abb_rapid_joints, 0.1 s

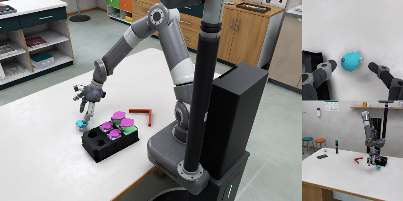R joints 23 34 35 113 7 29 10, 601 177 96, 18 44 -88, 92 -40 -1, 74, tips 0 -50 176, 30 125 157, 0 48 178, -30 124 157. Torso joints 679. Base. Camera -377 686 915, 57 -59 -57, -71 -70 1
MoveAbsJ [22.5,33.6,35.2,113.2,6.6,29.1,9.9], vmax, fine, tool0;
g_MoveTo 74.4;
Set_thumb [0.0,-49.7,175.5];
Set_index [30.3,125.0,156.8];
Set_middle [0.0,48.0,177.9];
Set_ring [-30.3,124.4,156.8];
Set_torso [679.3];
Set_base [0.0,0.0,0.0];

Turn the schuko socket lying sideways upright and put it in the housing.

MoveAbsJ [11.3,29.2,26.4,114.2,1.7,26.8,31.8], vmax, fine, tool0;
g_MoveTo 75.1;
Set_thumb [0.0,-50.1,175.6];
Set_index [30.3,124.3,157.0];
Set_middle [0.0,47.7,177.6];
Set_ring [-30.3,124.4,156.7];
